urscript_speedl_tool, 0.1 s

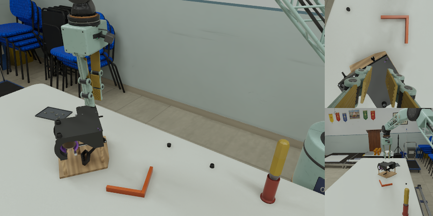R -223 417 805, -1 100 2, -33 1 -95, 35. Base. Camera 1461, 1 49 87, 100 -2 0

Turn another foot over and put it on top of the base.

speedl(in_tool([0.135, -0.178, 0.013, -0.01, 0.01, 0.19]), a=5)
rq_move(205)
set_base([0.000, 0.000, 0.00])
